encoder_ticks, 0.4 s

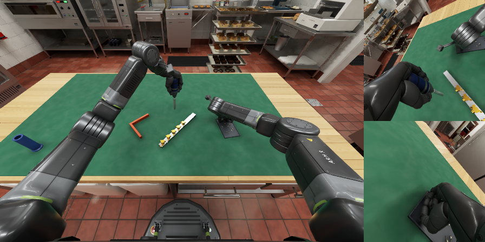R joints 73 25 -89 63 39 -87 112, 612 -267 -4, 2 -3 -100, 42 -90 4, 0, tips 18 40 104, 19 55 105, 6 43 70, -10 40 62, -20 39 56. L joints 72 13 -41 74 54 -85 -4, 610 37 232, 0 0 -100, -71 71 0, 26, tips 14 -27 124, 23 -67 125, 6 -68 125, -10 -43 56, -21 -42 51. Torso joints 266. Base. Head 0 46. Camera 106 -1 592, 65 0 -76, 0 -100 0
2876,2333,1031,2769,2490,1058,3318,0,18,40,104,19,55,105,6,43,70,-10,40,62,-20,39,56,2868,2191,1585,2890,2668,1082,2005,26,14,-27,124,23,-67,125,6,-68,125,-10,-43,56,-21,-42,51,266,0,0,2048,2048,2567

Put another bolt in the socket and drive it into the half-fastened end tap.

2874,2331,1031,2764,2490,1062,3317,1,18,43,103,19,52,105,6,43,65,-10,41,58,-21,39,53,2869,2190,1585,2890,2668,1082,2005,11,17,-58,112,22,-52,121,6,-51,119,-10,-44,55,-21,-42,51,266,0,0,2048,2048,2568
